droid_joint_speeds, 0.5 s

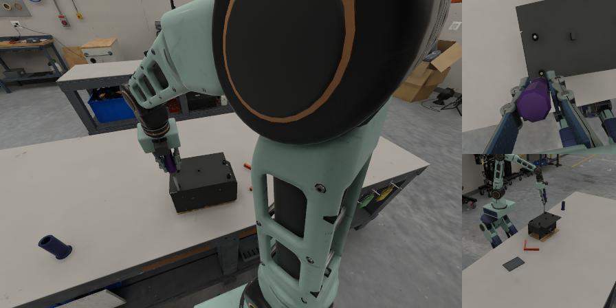R joints -20 5 5 111 -9 50 29, 466 164 283, 27 0 -96, 0 -100 0, 28. Torso joints 305. Base. Camera 1 108 691, 72 -25 -65, -32 -95 0

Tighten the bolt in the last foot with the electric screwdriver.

[0.01, 0.01, 0.00, -0.02, 0.00, 0.01, -0.01, 1.00, 0.000, 0.000, 0.000, 0.000]
